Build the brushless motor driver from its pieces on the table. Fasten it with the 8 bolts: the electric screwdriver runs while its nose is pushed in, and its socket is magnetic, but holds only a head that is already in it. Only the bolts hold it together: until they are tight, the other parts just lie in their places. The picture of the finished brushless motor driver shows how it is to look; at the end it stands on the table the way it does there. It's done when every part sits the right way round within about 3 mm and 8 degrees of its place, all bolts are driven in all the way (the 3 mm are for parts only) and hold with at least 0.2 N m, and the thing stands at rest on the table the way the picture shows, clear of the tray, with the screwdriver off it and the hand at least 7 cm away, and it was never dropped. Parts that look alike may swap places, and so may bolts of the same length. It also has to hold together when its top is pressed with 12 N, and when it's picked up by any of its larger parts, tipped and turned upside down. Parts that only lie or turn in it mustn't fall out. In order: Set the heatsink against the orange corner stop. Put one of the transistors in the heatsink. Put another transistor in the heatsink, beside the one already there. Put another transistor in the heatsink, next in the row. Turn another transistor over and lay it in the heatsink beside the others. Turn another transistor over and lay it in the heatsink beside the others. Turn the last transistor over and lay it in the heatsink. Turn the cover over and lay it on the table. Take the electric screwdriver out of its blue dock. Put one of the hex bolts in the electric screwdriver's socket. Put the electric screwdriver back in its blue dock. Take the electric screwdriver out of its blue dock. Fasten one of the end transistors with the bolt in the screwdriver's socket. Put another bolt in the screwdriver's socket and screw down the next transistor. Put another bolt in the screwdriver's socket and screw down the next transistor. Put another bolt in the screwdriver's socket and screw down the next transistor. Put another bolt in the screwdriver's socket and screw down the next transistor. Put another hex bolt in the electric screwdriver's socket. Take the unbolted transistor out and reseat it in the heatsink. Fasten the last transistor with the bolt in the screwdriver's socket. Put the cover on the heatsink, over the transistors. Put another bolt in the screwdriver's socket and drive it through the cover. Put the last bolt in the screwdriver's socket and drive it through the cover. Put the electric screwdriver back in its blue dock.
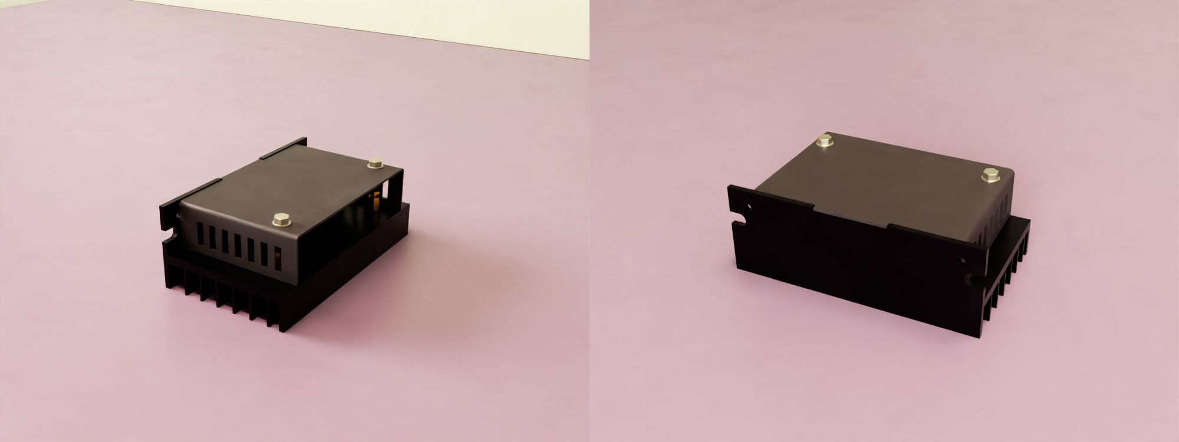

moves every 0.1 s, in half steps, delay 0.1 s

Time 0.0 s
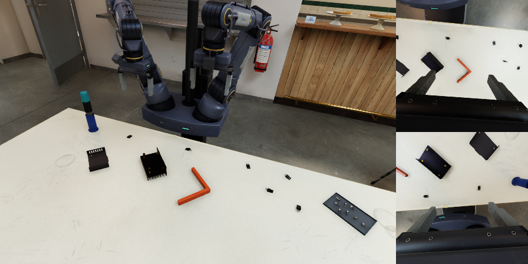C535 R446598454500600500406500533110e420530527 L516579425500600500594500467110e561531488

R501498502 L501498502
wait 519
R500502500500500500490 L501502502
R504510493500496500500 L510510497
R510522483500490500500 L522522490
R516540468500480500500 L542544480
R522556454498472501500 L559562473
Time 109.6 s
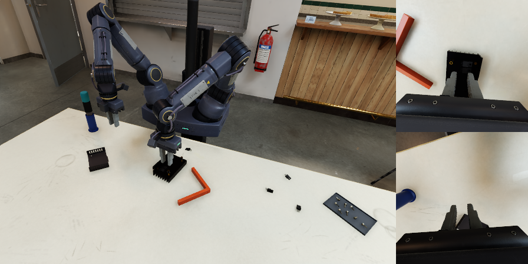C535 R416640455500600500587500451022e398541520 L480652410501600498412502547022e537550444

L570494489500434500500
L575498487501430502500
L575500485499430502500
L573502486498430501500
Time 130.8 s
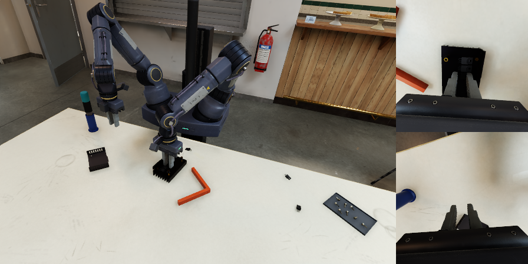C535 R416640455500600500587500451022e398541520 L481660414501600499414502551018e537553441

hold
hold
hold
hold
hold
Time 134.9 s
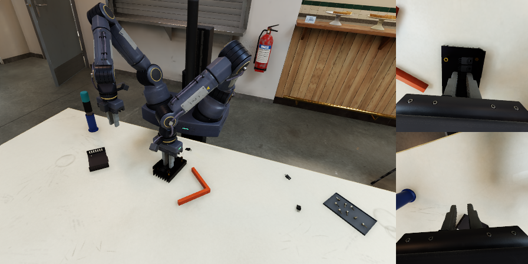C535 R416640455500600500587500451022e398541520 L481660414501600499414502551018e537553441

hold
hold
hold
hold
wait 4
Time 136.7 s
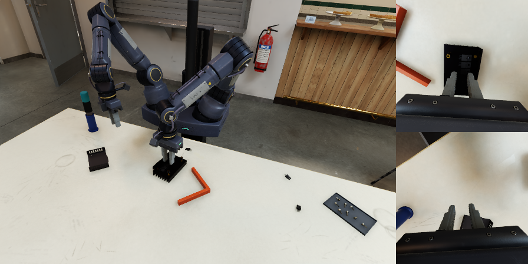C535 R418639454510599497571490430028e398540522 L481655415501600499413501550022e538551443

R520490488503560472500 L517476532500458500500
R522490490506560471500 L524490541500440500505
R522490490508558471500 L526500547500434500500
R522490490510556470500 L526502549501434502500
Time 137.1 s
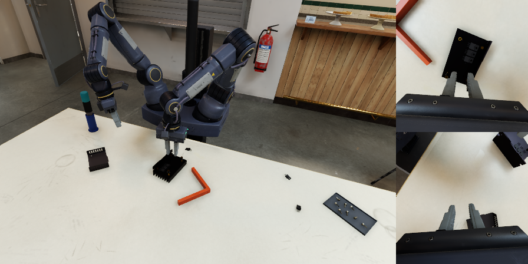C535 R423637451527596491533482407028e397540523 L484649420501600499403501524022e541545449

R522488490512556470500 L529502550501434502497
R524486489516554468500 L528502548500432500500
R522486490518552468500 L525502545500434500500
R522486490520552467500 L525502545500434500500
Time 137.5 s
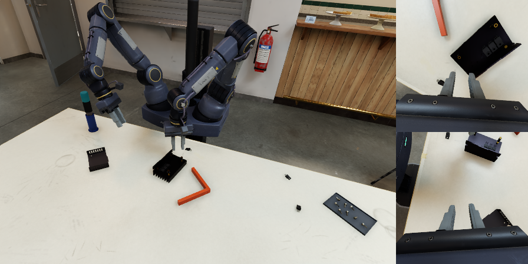C535 R428635449545588485485491402028e396541524 L490650431501600499405501470027e542540457

R520486490522550467500 L528502546501434502500
R520486488523548464500 L530502546501434502500
R520488490525546464500 L530500546500434500500
R522488490529546463500 L527502544500436500500
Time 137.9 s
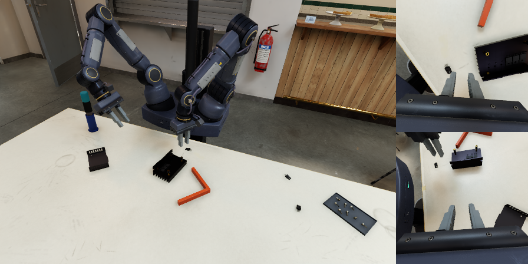C535 R432632446559578479451515414028e395542523 L496651441500600499429499430024e544536464

R522486490531544464500 L523510539502446499500
R520486488531542464500 L516514529502460501500
R520486490533540462500 L511516516500478500500
R520486490535538461500 L504512505
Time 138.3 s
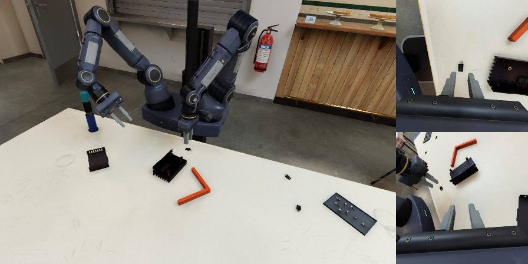C535 R436629443571566475435547440028e393544522 L500653448499600500458500409024e545533469

R520484490537536461500 L501508502
R520484488539534460500
R518486489541532459500
R518486489541530459500
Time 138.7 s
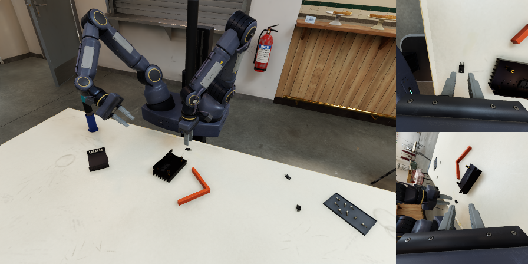C535 R440627441581551472442577474028e390547519 L500654448500600500458500409024e544534468

R518486491541526461500
R517488493536520465500
R513490496526514474500
R508494498516508483500
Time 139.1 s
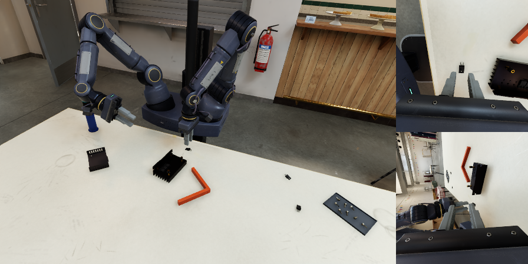C535 R443624439588537469463593506028e388550516 L500654448500600500458500409024e544534468

hold
hold
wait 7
L502502501
L502510501
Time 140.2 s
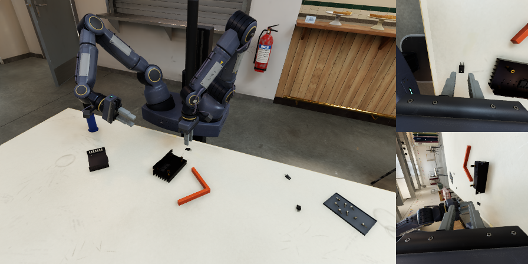C535 R443624439589534469468594511028e387551515 L500654448500600500458500409024e544534468

L502520501500498500500
L504532501
L504536501500498500500
L502532501
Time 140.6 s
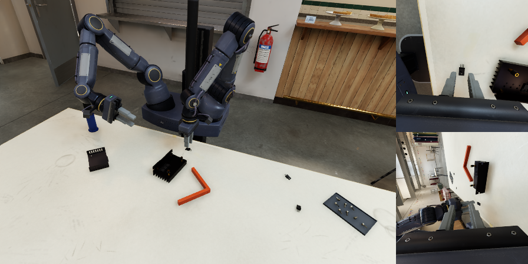C535 R443624439589534469468594511028e387551515 L500659448500600500459500409024e541535465

L501524504
L501516504
L501508502
hold
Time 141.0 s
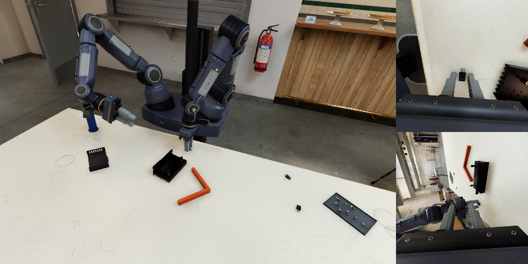C535 R443624439589534469468594511028e387551515 L500664448500600500459500409024e536537461

hold
hold
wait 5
L501500502500498500494
hold
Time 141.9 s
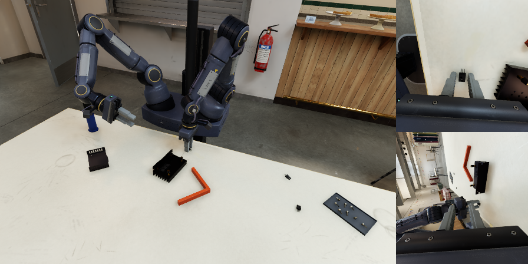C535 R443624439589534469468594511028e387551515 L500665448500600500460500409024e536537461

hold
hold
L502498501501502502494
hold
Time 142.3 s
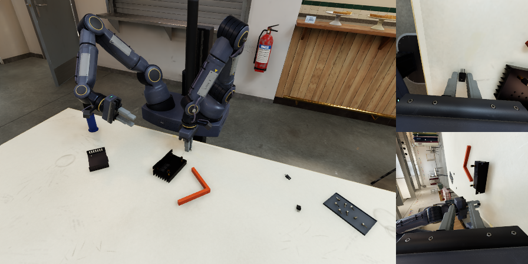C535 R443624439589534469468594511028e387551515 L500665448500600500460500408013e536537461

L502500501500500500495
L501500502
L500498500
L500492500
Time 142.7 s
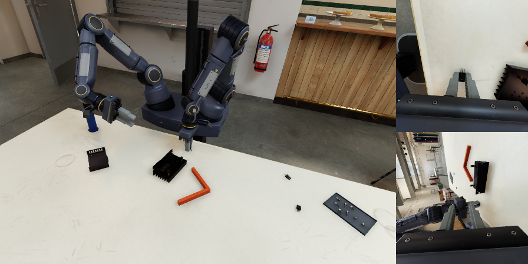C535 R443624439589534469468594511028e387551515 L500665448500600500460500408013e536537461

L502482501
L501468502
L501458502
L500460500
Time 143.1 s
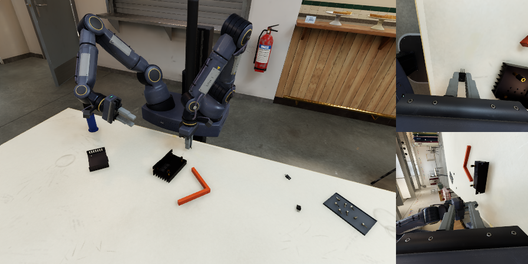C535 R443624439589534469468594511028e387551515 L500660448500600500460500408013e539536463

L500470500
L500484500
hold
hold
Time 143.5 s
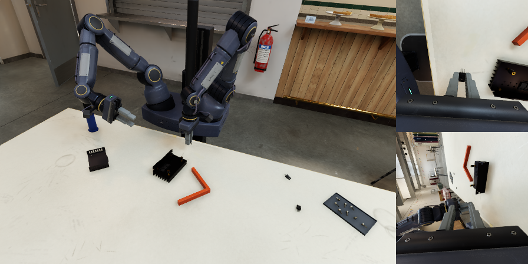C535 R443624439589534469468594511028e387551515 L500655448500600500460500408013e544534468

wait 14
R506498500 L500494500
R524498495 L502486501
R538500489 L502476501501496502500
R544500486 L498468501502488506500
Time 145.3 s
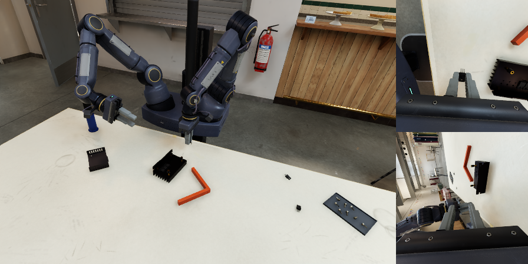C535 R445624438589534469468594511028e387551514 L500654448500600500460500408013e545534468

R536498488 L491466496505476511500
R523496493500502500500 L482474497509460518500
L476484496513450523500
L473488493517444524500
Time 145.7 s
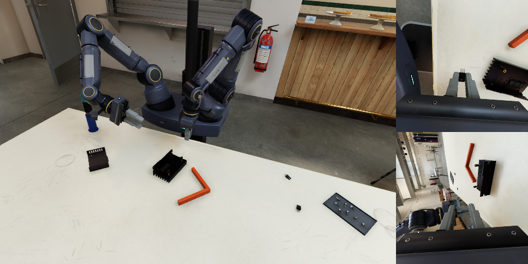C535 R452624435589534469468594511028e388552511 L499648447494600502471500404013e550532473

L473490491521444523500
L474492491523446523500
L475492492525446522500
L476490494527446522500
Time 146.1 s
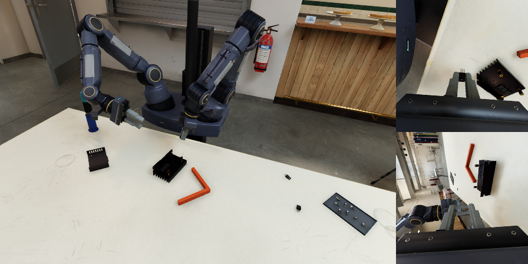C535 R452624435589534469468594511028e388552511 L493646445473596510514514402013e553533472

L476488494528448519500
L473488493532450518500
L473488491534452517500
L473488491536452519500
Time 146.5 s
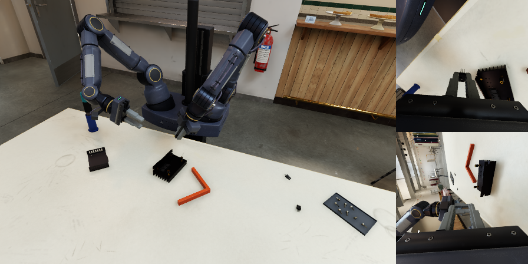C535 R452624435589534469468594511028e388552511 L487644444455588515546538419013e555535469

L475488492540454518500
L475486492542456515500
L475486492544458515500
L477486492544460515500
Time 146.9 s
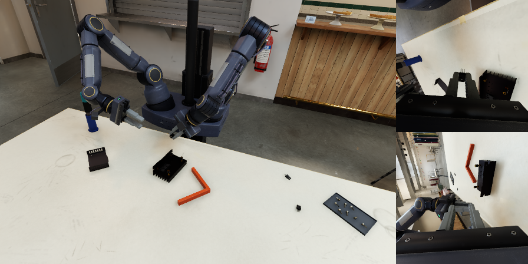C535 R452624435589534469468594511028e388552511 L481641441439576521562563453013e556538464

L477486492547460514500
L477486492549464513500
L477486492551466513500
L479486491551468513500
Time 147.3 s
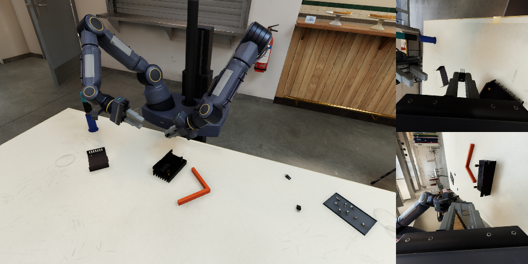C535 R452624435589534469468594511028e388552511 L476638440426562526563578496013e557541458

L477484492553470512500
L477486492555474511500
L477486492557476511500
L479486491559478510500
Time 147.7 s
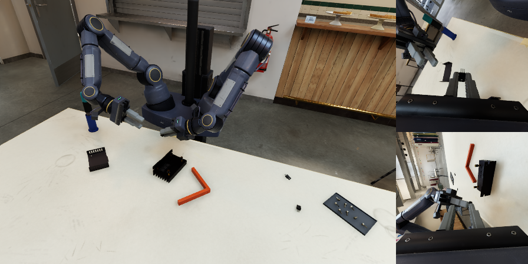C535 R452624435589534469468594511028e388552511 L471636437415544529553576539013e556546451

L479486491558480508500
L479484491558484508500
L479484491559486510500
L479484491561488510500
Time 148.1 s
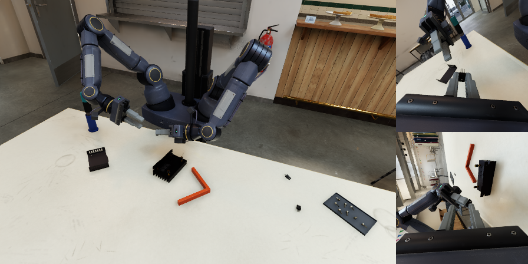C535 R452624435589534469468594511028e388552511 L467633435409526532541554574013e555553444

L479486491561492510500
L481486491558496508500
L483488492552498508500
L488490495539498506500
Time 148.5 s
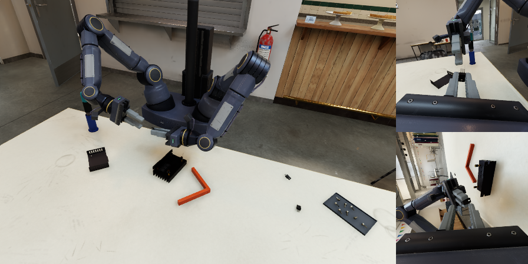C535 R452624435589534469468594511028e388552511 L462630433406505533533518593013e554561436

L493492498524500504500
L498494501511500501500
hold
hold
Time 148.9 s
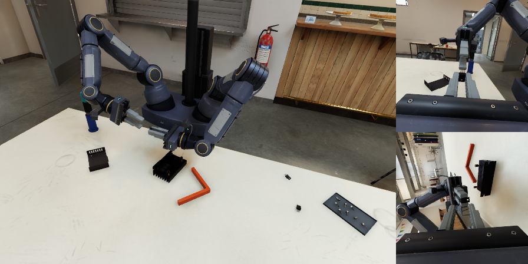C535 R452624435589534469468594511028e388552511 L460629432406496533533500595013e553565434

L501500502
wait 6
R504500501
R508504500
R518506497
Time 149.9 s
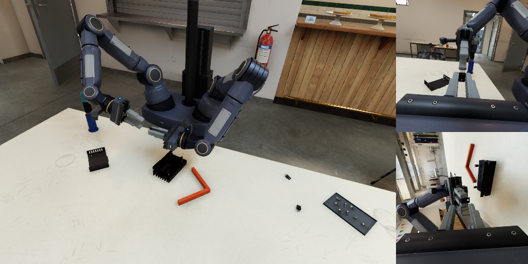C535 R453624435589534469468594511028e388552511 L460629432405496532532500595013e553565434

R526508495501500502500
R529510494
R527510494
R519506495
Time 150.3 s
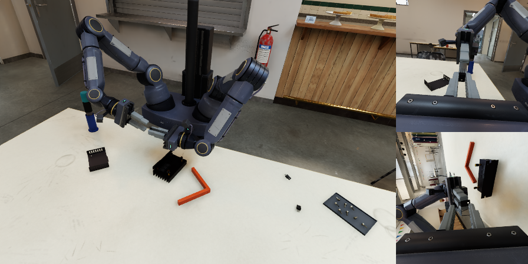C535 R458626434588535469467594512028e388553508 L460629432405496532532500595013e553565434

R512502499
R506502500
hold
hold
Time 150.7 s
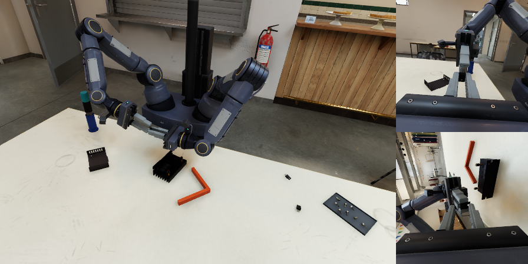C535 R460627433588535469467594512028e388554506 L460629432405496532532500595013e553565434

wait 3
R502498501
R504498499
R506500498
R506502500
R506502500
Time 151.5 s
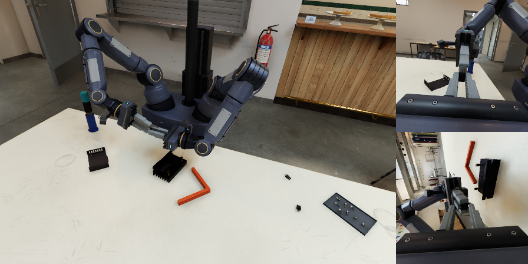C535 R460627433588535469467594512028e388554506 L460629432405496532532500595013e553565434

R508502500
R508500500
R501498502
hold
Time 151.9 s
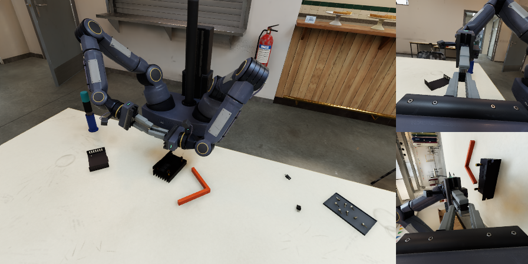C535 R462628432588535469467594512028e388555505 L461629432405496532532500595013e553565434

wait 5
R501498502500500500496
hold
hold
hold
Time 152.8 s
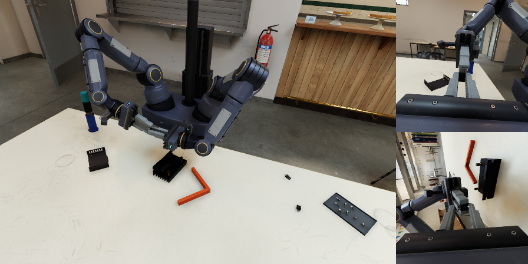C535 R461627433588535469467594512028e388554505 L460629432405496532532500595013e553565434

R501500502500500500496
R501500502500500500496
R501500502500500500496
R501498502498500501496
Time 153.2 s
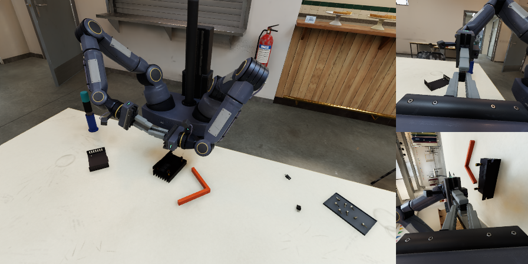C535 R461627433588535469467594512020e388555505 L460629432405496532532500595013e553565434

R501498502498500501496
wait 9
L501500502500500500514
L501500502500500500511
hold
hold
